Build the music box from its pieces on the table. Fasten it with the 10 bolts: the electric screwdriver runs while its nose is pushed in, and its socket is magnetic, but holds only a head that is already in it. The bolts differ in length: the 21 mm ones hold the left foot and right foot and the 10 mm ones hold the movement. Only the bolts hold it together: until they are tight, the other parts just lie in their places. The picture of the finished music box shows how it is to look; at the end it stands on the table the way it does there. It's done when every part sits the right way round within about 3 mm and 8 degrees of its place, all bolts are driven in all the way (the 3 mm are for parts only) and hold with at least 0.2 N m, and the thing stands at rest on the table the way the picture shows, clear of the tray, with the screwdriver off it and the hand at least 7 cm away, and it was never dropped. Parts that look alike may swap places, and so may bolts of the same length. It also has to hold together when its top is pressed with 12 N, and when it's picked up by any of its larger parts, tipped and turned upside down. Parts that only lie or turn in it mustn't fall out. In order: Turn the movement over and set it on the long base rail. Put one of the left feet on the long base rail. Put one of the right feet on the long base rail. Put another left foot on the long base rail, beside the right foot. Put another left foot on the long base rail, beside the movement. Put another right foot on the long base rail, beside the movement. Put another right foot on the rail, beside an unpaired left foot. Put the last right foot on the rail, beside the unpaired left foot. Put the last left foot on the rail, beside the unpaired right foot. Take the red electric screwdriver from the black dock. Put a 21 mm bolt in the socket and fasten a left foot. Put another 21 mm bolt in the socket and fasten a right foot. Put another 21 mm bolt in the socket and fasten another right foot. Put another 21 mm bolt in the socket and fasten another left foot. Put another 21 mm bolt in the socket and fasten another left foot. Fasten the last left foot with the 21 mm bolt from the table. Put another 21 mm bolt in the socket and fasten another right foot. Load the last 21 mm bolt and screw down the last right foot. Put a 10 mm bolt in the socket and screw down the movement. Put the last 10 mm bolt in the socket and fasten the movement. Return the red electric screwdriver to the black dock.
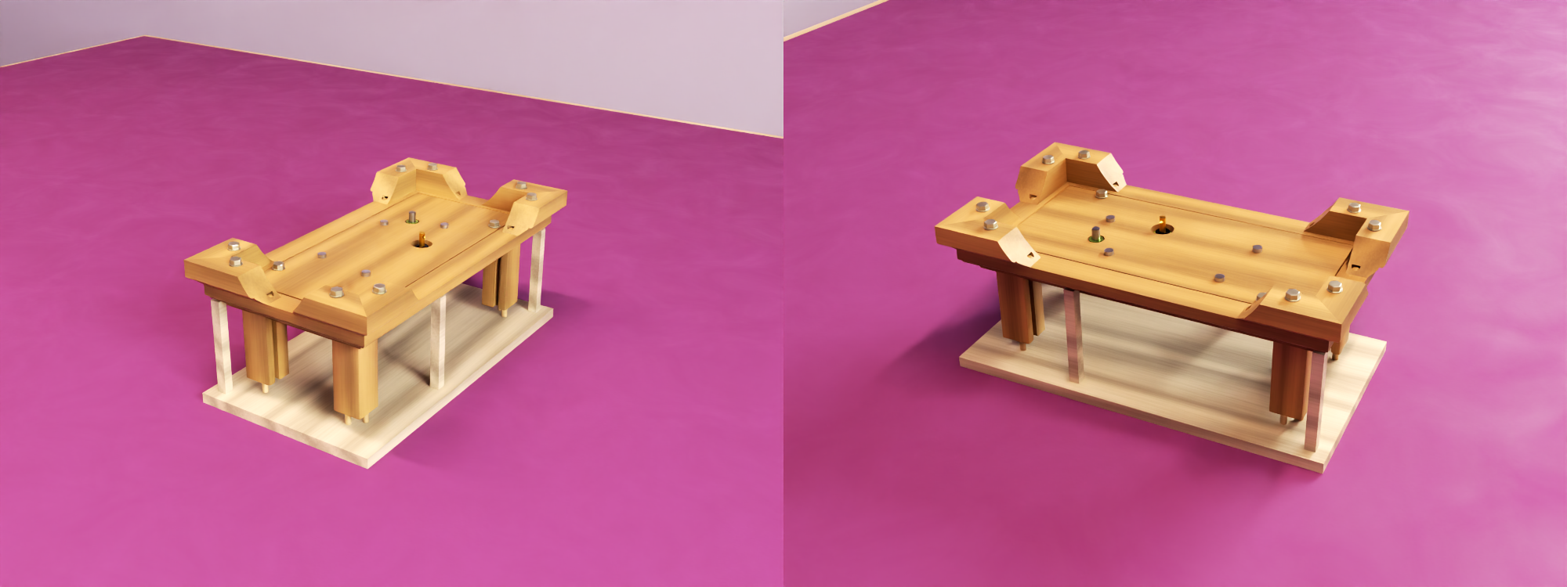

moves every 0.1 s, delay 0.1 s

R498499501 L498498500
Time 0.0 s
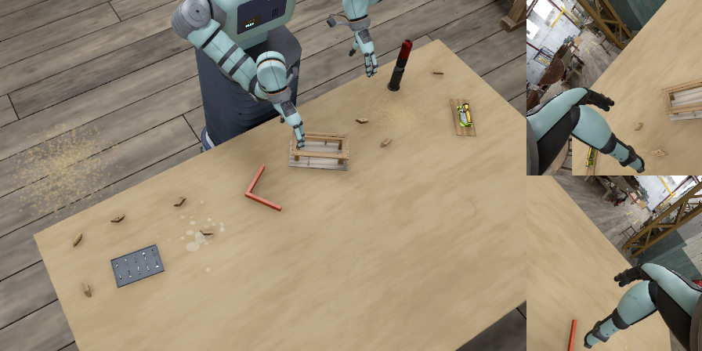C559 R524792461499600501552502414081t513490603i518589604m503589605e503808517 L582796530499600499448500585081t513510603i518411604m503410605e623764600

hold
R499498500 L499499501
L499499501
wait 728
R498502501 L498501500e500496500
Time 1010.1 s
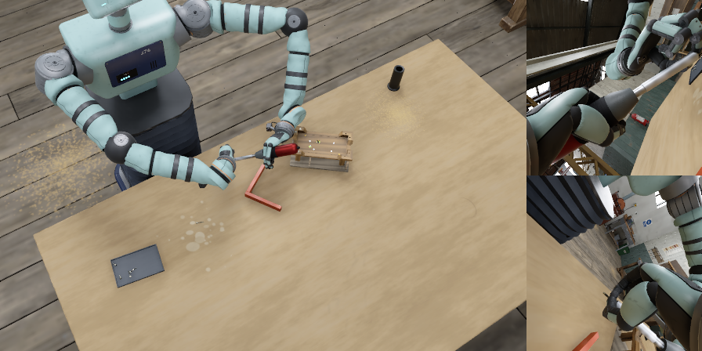C559 R479848472529592527486476596000t515534590i516544591m505538553e403794449 L509835459485557419543577547000t513466602i518461603m505466600e527778558

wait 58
Rt501505497
hold
hold
hold
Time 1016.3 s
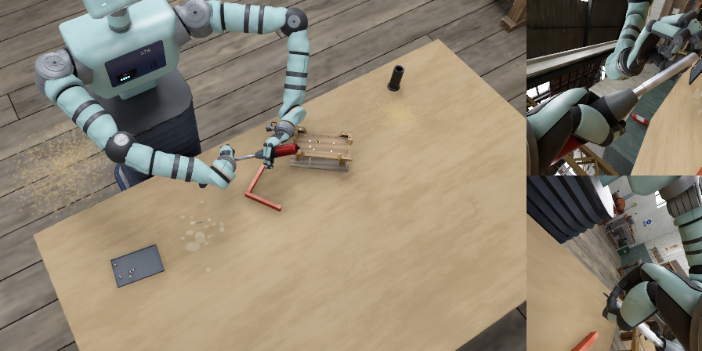C559 R479848472529592527487476596000t515534590i516544591m505538553e403794449 L509835459485557419543577547000t513466602i518461603m505466600e527778558

hold
hold
hold
Rt500505497
hold
hold
hold
hold
hold
hold
hold
hold
Ri501496497
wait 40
R498499501t500503498i500498499
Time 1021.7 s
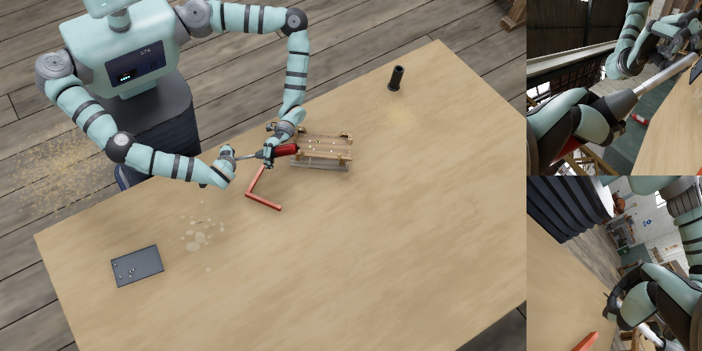C559 R479848472529592527487476596000t515534590i516545591m505538553e403794449 L509835459485557419543577547000t513466602i518461603m505466600e527778558

Rt501500500i500499500
Rt500499500i500501500
Rt500498500i500502500
Rt500497500i500503500
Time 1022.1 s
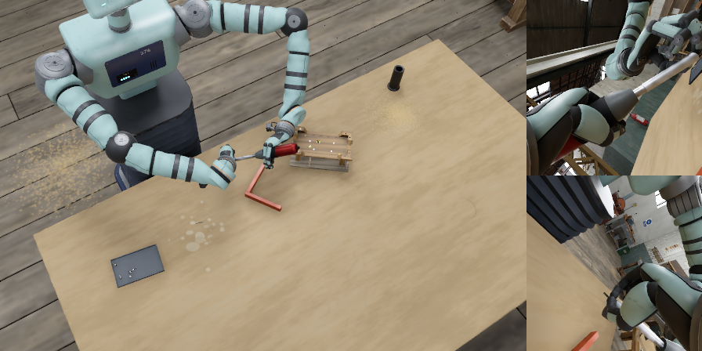C559 R480848472529592527486476596000t515533590i516545591m505538553e404794449 L509835459485557419543577547000t513466602i518461603m505466600e527778558

Rt500496500i500504500
Rt499495500i499505500m500499504
Rm500498506
Ri499503501m500499506
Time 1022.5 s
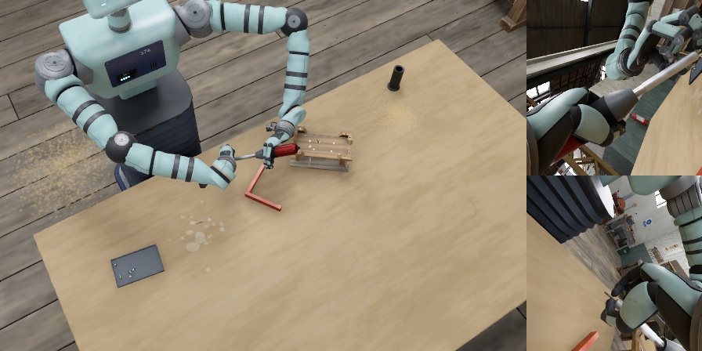C559 R480848472529592527486476596003t515529590i515550591m505537555e403794449 L509835459485557419543577547000t513466602i518461603m505466600e527778558

Rm500500505
R496494500m500500502 L502496500
R494486497m500500502 L509492499
R494483496499502501500m500500502 L516487499501498498500
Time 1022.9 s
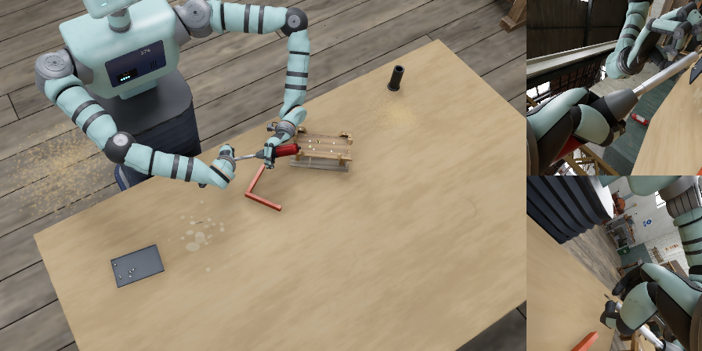C559 R479846472529592527487476596005t514527590i515552592m505536561e403793449 L510835458485557419543577547000t513466602i518461603m505466600e527778558

R494484497499506502500 L521483500502496495500
R495487497500510503500 L526480504504494491500
R498491497500513505500 L530478510505491488500
R501494497500515505500 L533477514505490487500
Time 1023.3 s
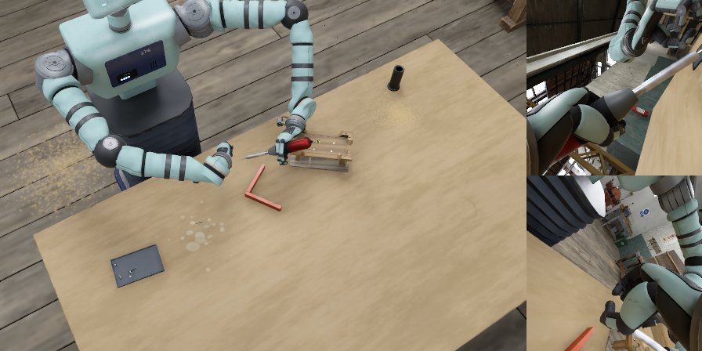C559 R478841470528593522499477597005t514527590i515552592m505536562e398790443 L522828459497561421546571553000t513466602i518461603m505466600e527773561

R502496497500517505500 L534477516505490486500
R503497497499517506500 L535478517506489486500
R504498497499516505500 L535480519506489486500
R504498497499516505500 L535481521505490486500
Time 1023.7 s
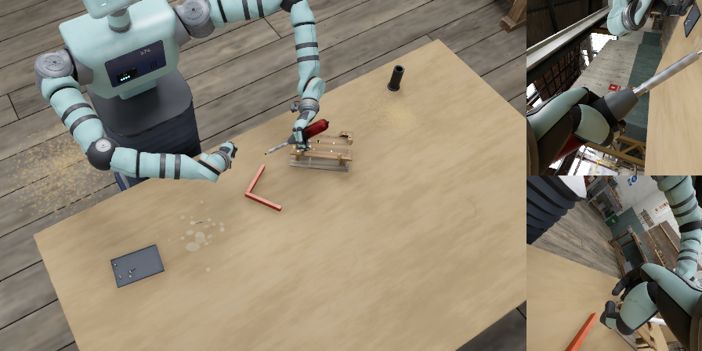C559 R479840468524596515525479595005t514527590i515552592m505536562e394788440 L539820466522565427550557565000t513466602i518461603m505466600e526765572

R504499496500516505500 L535481521505490486500
R504499496500516505500 L535482521505489487500
R505500496499516505500 L535483522506489487500
R505499496499516505500 L534483521506489486500
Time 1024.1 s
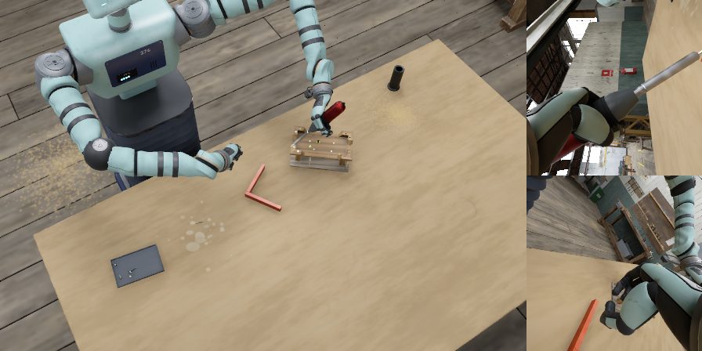C559 R482840466519598509549483585005t514527590i515552592m505536562e393786439 L556813476546563437549541577000t513466602i518461603m505466600e523761580

R505499495499516505500 L532485521505489486500
R505500495499516505500 L530487520505489486500
R506500495499516506500 L529489520505489486500
R506500495499516506500 L527491519505490487500
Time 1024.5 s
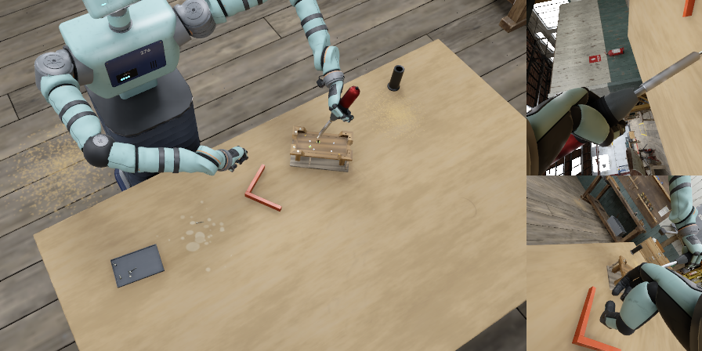C559 R485841463512599504570489571005t514527590i515552592m505536562e394782439 L572807485568554451543525587000t513466602i518461603m505466600e521759586

R507500495499517505500 L525494518505490487500
R507500495499517505500 L522499515505489486500
R507500495499516505500 L520504513505489486500
R506499494499514505500 L516510511505489488500
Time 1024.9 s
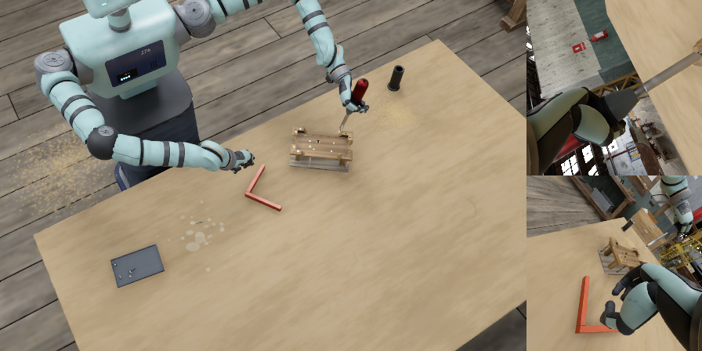C559 R488842461504600501586496551005t514527590i515552592m505536562e397777441 L584806493584542466533511594000t513466602i518461603m505466600e521759588

R506499495499512504500 L509514507505491490500e505501485
R504498497499509502500 L503515504504494493500
R500498499499504501500 L499514501
L498509500
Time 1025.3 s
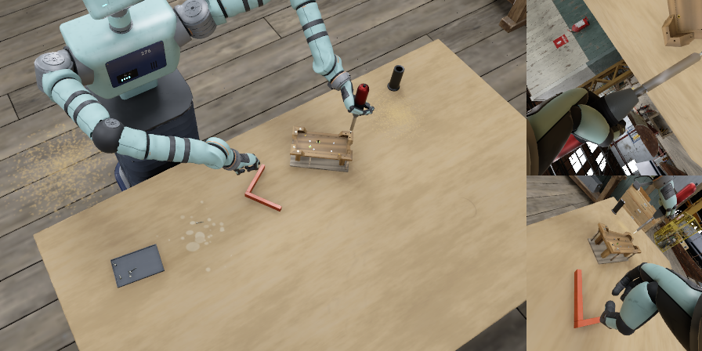C559 R491842459499600500593501536005t514527590i515552592m505536562e401773444 L589813496592532477524502597000t513466602i518461603m505466600e522759584

hold
L497498500
L497497500
L498497500500500501500
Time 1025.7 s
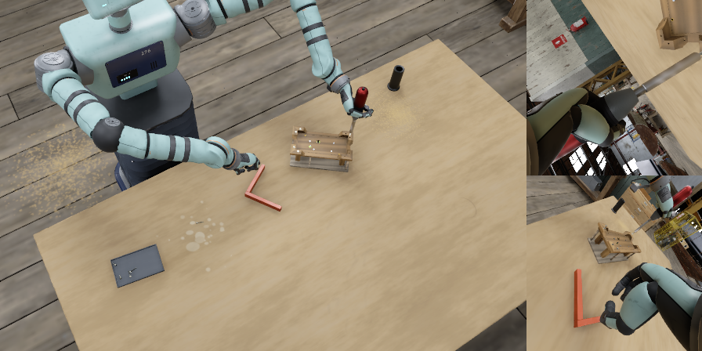C559 R491842459499600500593502537005t514527590i515552592m505536562e401773445 L589815496592532477523502597000t513466602i518461603m505466600e523760582

hold
hold
hold
hold
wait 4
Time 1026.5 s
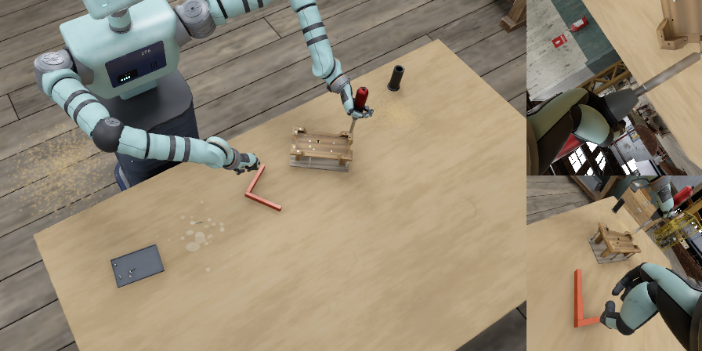C559 R491842459499600500593502537005t514527590i515552592m505536562e401773445 L589815496592532477523502597000t513466602i518461603m505466600e523760582

hold
hold
hold
hold
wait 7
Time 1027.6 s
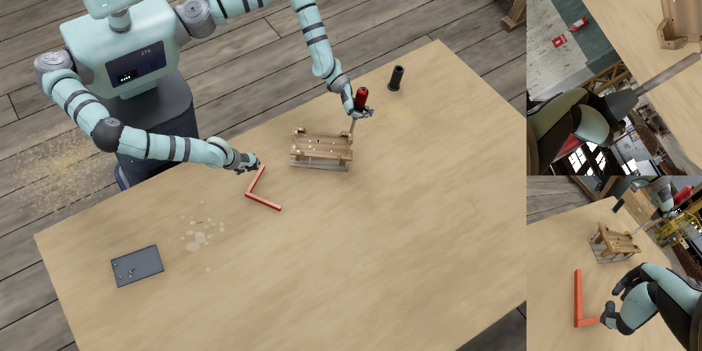C559 R491842459499600500593502537005t514527590i515552592m505536562e401773445 L589815496592532477523502597000t513466602i518461603m505466600e523760582

hold
hold
hold
hold
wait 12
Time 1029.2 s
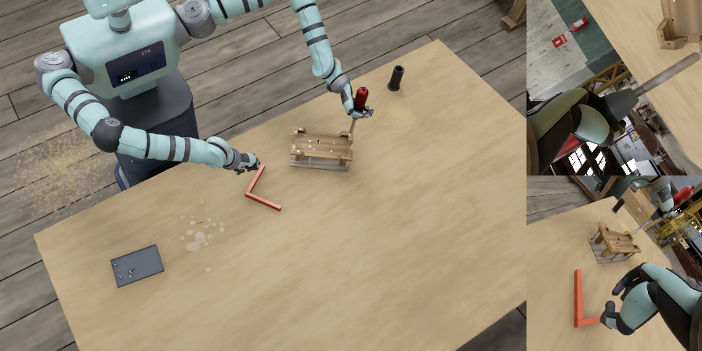C559 R491842459499600500593502537005t514527590i515552592m505536562e401773445 L589815496592532477523502597000t513466602i518461603m505466600e523760582

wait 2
L497497501499500500500
L497496501498500500500
L497496501498500500500
L497496501497500500500
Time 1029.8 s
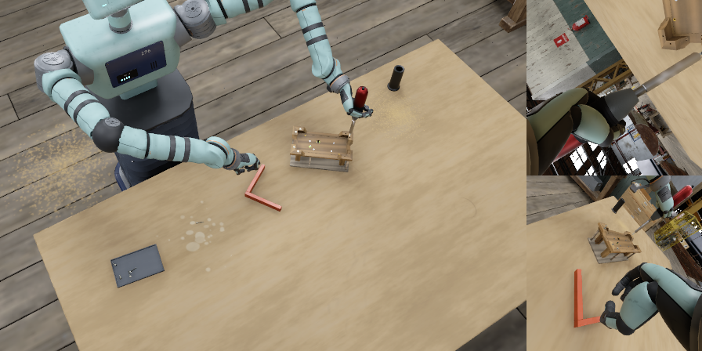C559 R491842459499600500593502537005t514527590i515552592m505536562e401773445 L589815496592531477523504597000t513466602i518461603m505466600e523760582

hold
L498497501499500500500
hold
hold
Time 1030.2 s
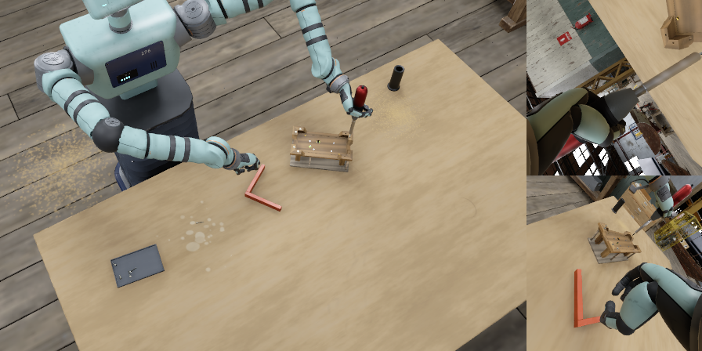C559 R491842459499600500593502537005t514527590i515552592m505536562e401773445 L589815496592530476523506597000t513466602i518461603m505466600e523761583

hold
hold
hold
hold
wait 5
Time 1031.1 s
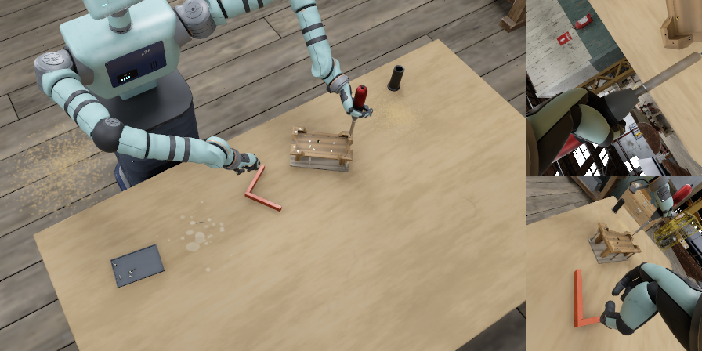C559 R491842459499600500593502537005t514527590i515552592m505536562e401773445 L589815496592530476523506597000t513466602i518461603m505466600e523761583

hold
hold
hold
hold
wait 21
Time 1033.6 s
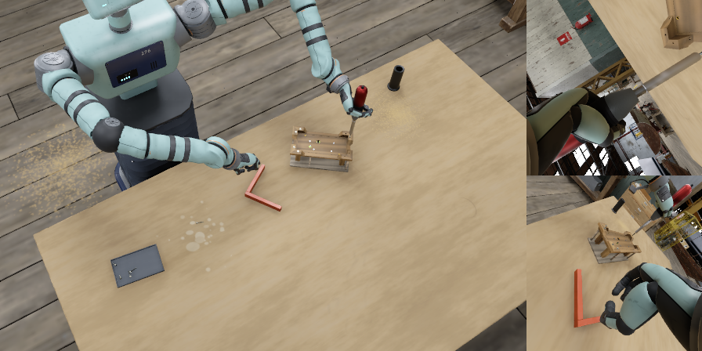C559 R491842459499600500593502537005t514527590i515552592m505536562e401773445 L589815496592530476523506597000t513466602i518461603m505466600e523761583

hold
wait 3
L498497500
L499497500
L499498501
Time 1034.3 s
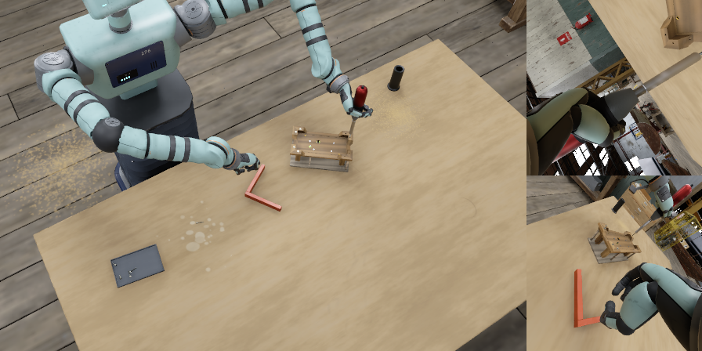C559 R491842459499600500593502537005t514527590i515552592m505536562e401773445 L589815496592530476523506597000t513466602i518461603m505466600e523761583

hold
L498498501
L498498500
L497498500
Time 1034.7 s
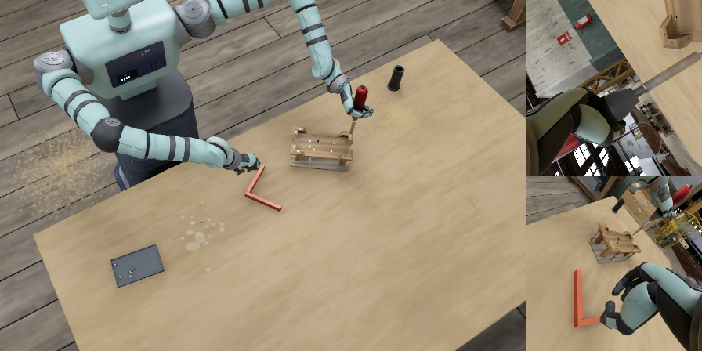C559 R491842459499600500593502537005t514527590i515552592m505536562e401773445 L589815496592530476523506597000t513466602i518461603m505466600e523761582

L497499500
L498499501
L498499501
L498499500
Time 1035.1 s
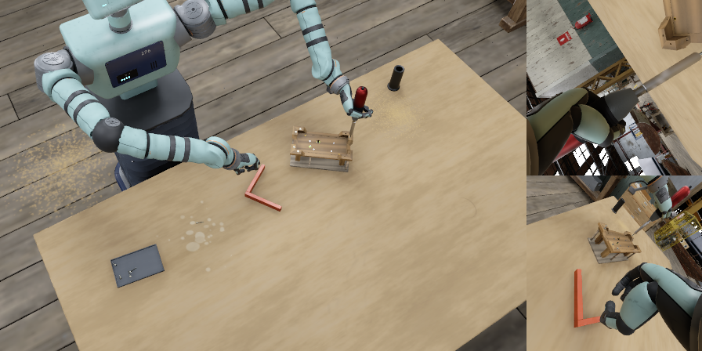C559 R491842459499600500593502537005t514527590i515552592m505536562e401773445 L589816496592530476523506597000t513466602i518461603m505466600e523761582

L498500500
L497500500
L497500500
L498501501
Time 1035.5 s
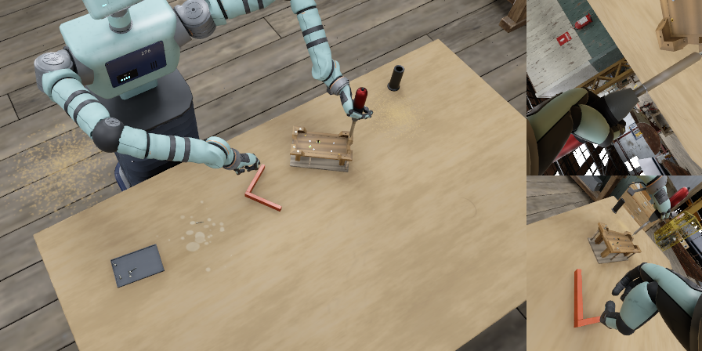C559 R491842459499600500593502537005t514527590i515552592m505536562e401773445 L589817496592530476523506597000t513466602i518461603m505466600e523762582

L498501501
L498500500
L497499500
L497499501
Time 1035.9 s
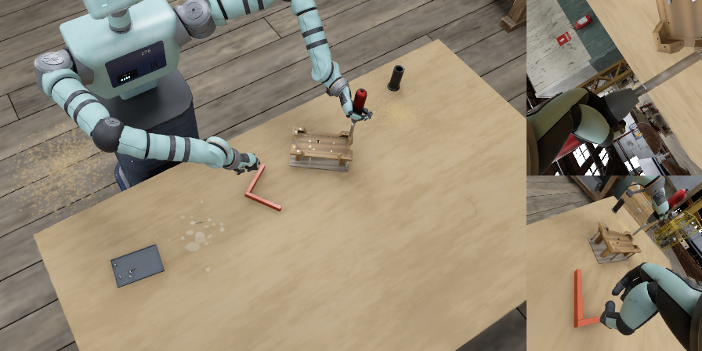C559 R491842459499600500593502537005t514527590i515552592m505536562e401773445 L589819496592530476523506597000t513466602i518461603m505466600e524762581

hold
L498498501
L499499500
L498497500
L498497501
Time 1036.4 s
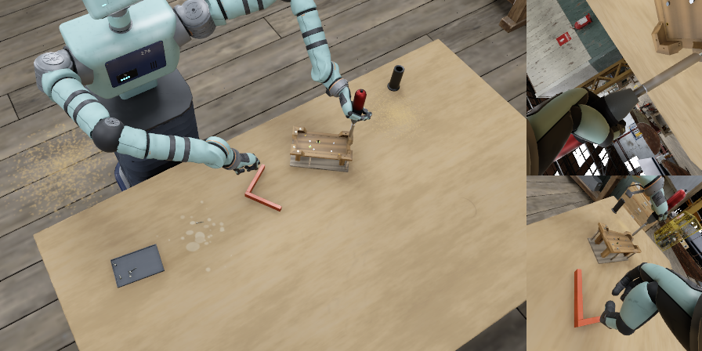C559 R491842459499600500593501537005t514527590i515552592m505536562e402773445 L589819496592530476523506597000t513466602i518461603m505466600e524763581

hold
hold
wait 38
L498498500
L498499500
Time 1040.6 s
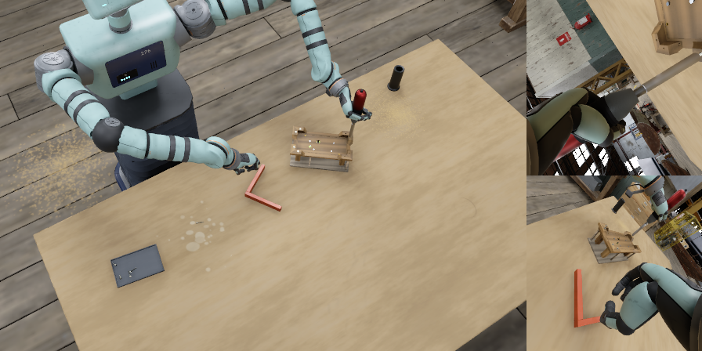C559 R491842459499600500593502537005t514527590i515552592m505536562e402773445 L589819496592530476523506597000t513466602i518461603m505466600e524762581

L498500500
L499501500
hold
hold
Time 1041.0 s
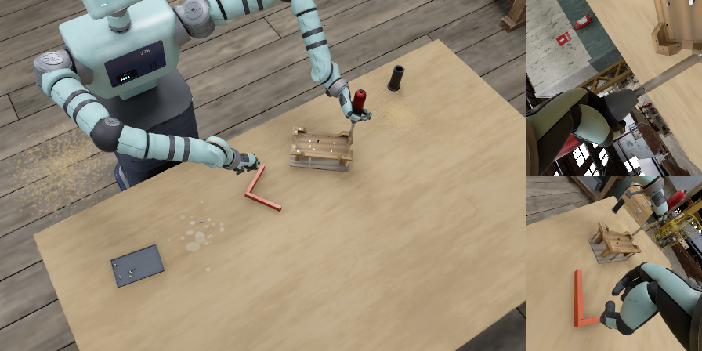C559 R491842459499600500593501537005t514527590i515552592m505536562e402773445 L589820496592531476523506597000t513466602i518461603m504466600e524763580

L499500501
hold
L498500500
hold
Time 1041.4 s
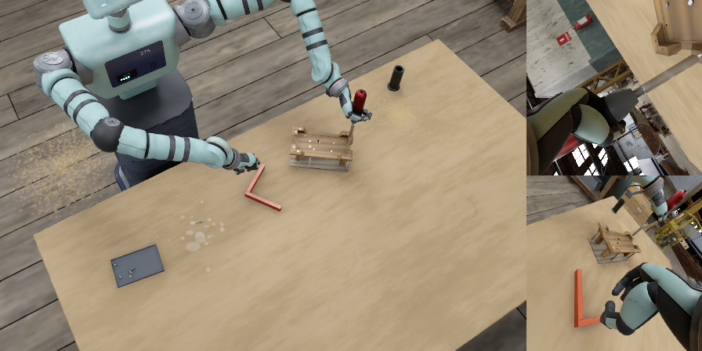C559 R491842459499600500593501537005t514527590i515552592m505536562e402773445 L589820496592531476523507597000t513466602i518461603m504466600e524763580

hold
hold
L499500501
hold
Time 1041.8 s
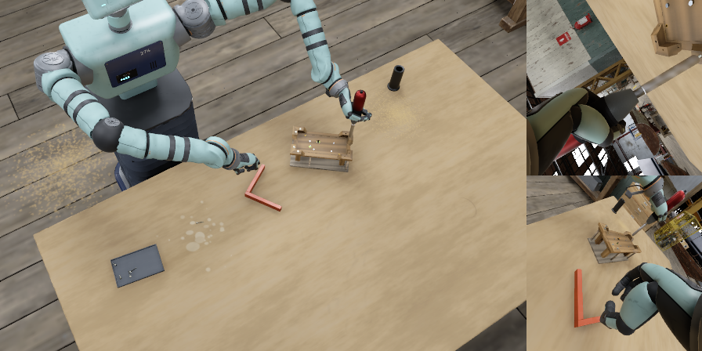C559 R491842459499600500593501537005t514527590i515552592m505536562e402773445 L589820496592531476523506597000t513466602i518461603m504466600e524763580

L499500500
hold
hold
hold
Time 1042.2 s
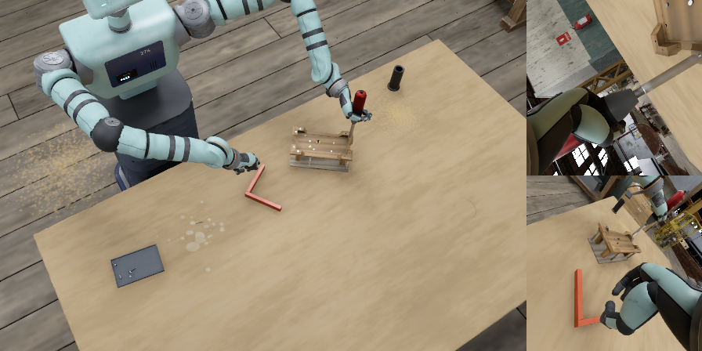C559 R491842459499600500593501537005t514527590i515552592m505536562e402773445 L589820496592531476523506597000t513466602i518461603m505466600e524763580

hold
L498501501
hold
hold
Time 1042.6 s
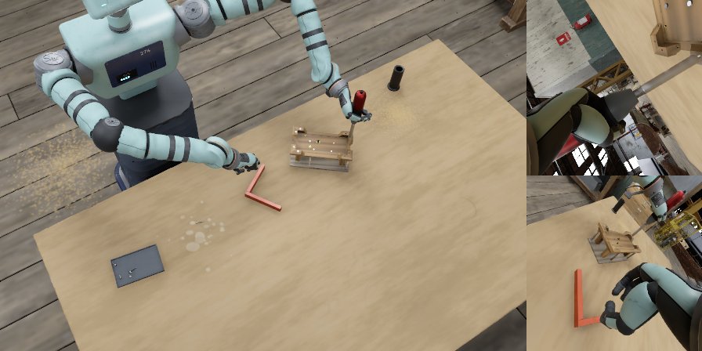C559 R491842459499600500593501537005t514527590i515552592m505536562e402773445 L589820496592531476523507597000t513466602i518461603m504466600e524763580

L499500500
hold
hold
hold
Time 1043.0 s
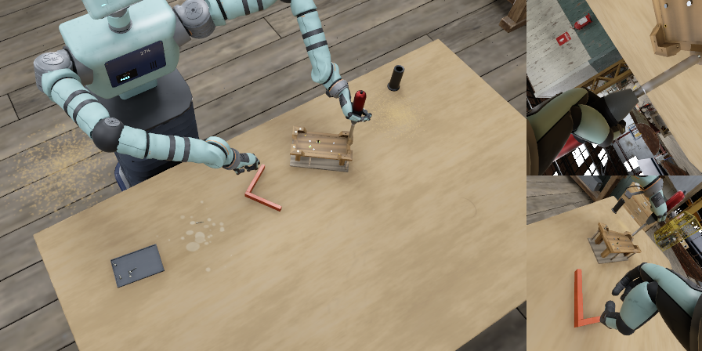C559 R491842459499600500593501537005t514527590i515552592m505536562e402773445 L589820496592531476523506597000t513466602i518461603m505466600e524763580

hold
hold
hold
hold
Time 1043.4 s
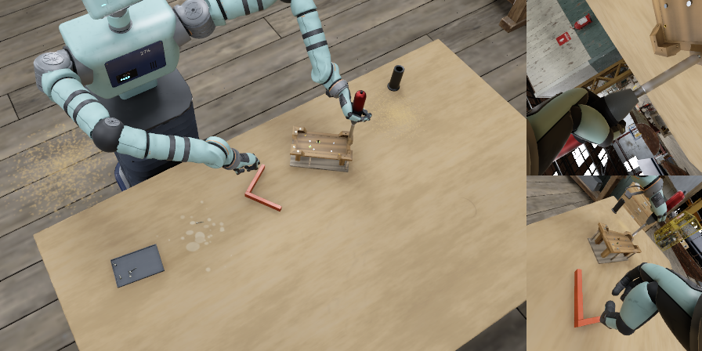C559 R491842459499600500593501537005t514527590i515552592m505536562e402773445 L589820496592531476523506597000t513466602i518461603m504466600e524763580

hold
hold
hold
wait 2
R496499500503500496500
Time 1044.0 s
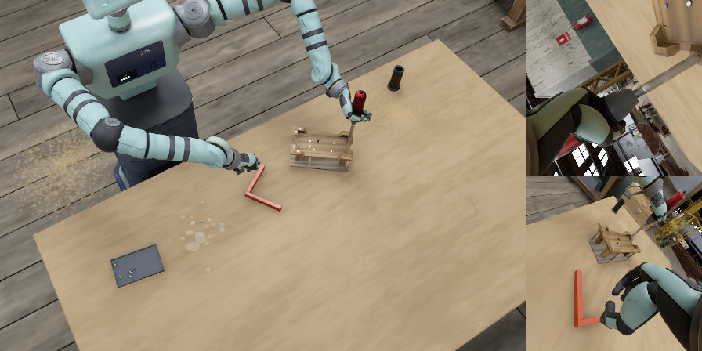C559 R491842459499600500593501537005t514527590i515552592m505536562e402773445 L589820496592531476523506597000t513466602i518461603m505466600e524763580

R494500500506499492500
R498498504509500488500
R503495510511501486500
R506491513511502485500 L499500501
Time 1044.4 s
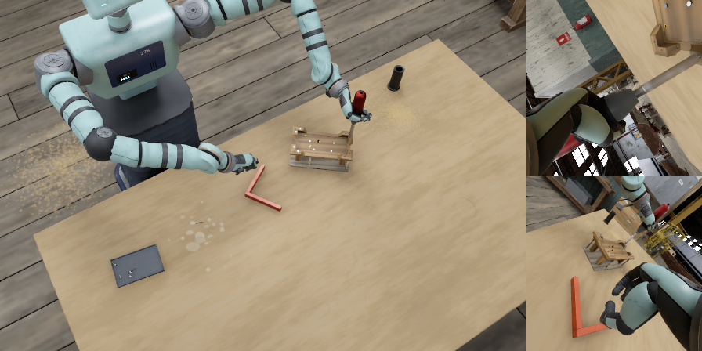C559 R491842460512599510592485536005t514527590i515552592m505536562e396777440 L589820496592531476523506597000t513466602i518461603m504466600e524763580

R508488513511503484500
R507487509511505484500
R505487504510506485500
R503487500510508485500 L498500500
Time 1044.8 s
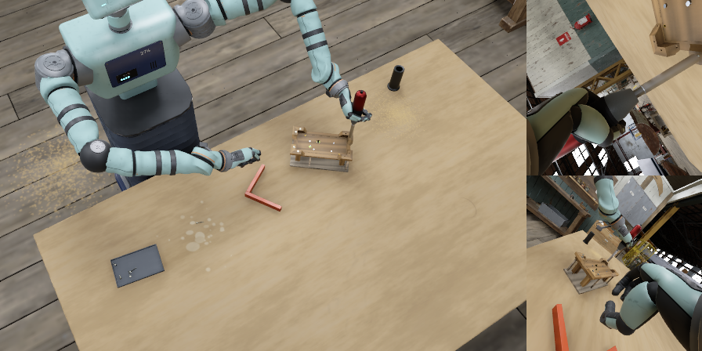C559 R495837465535591523587459526005t514527590i515552592m505536562e391787437 L589821496592531476523507597000t513466602i518461603m504466600e524763580

R503487498510510486500
R502486496509511487500
R500487493508511487500
R499488490508513488500e490513498
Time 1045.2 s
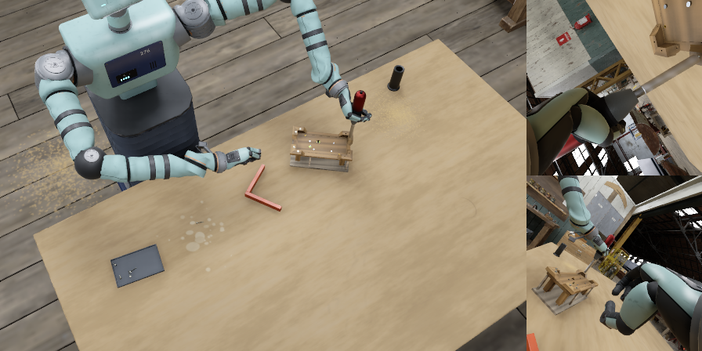C559 R497832463557578528579440507005t514527590i515552592m505536562e386793436 L589821496592531476523507597000t513466602i518461603m504466600e524763580

R498489488508514490500 L498501500
R497491486508515492500
R496492484508516493500
R495494483507517494500
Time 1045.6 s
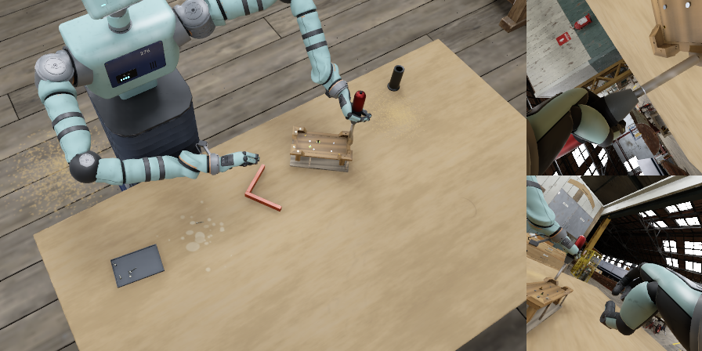C559 R497827457572565522569430482005t514527590i515552592m505536562e381796434 L588821496592531476523507597000t513466602i518461603m504466600e524763580

R494496482506517495500
R492498480506517497500
R490500479506518499500e495503499
R488502480506518501500 L499500500
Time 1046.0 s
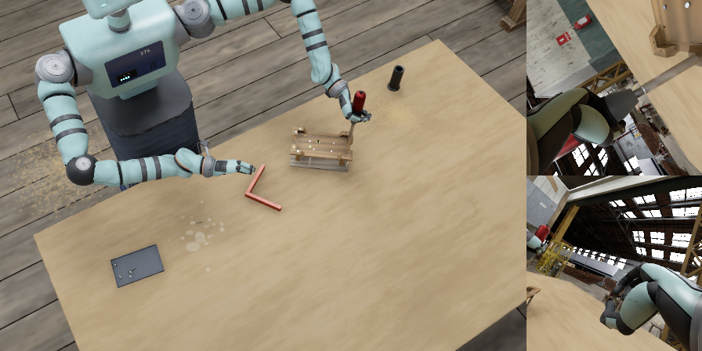C559 R495826448580559508557429459005t514527590i515552592m505536562e378799434 L589821496592531476523506597000t513466602i518461603m504466600e524763580

R487505480506518503500 L499501501
R486508480506517504500
R485510481506517505500e497505501
R483511482506517507500
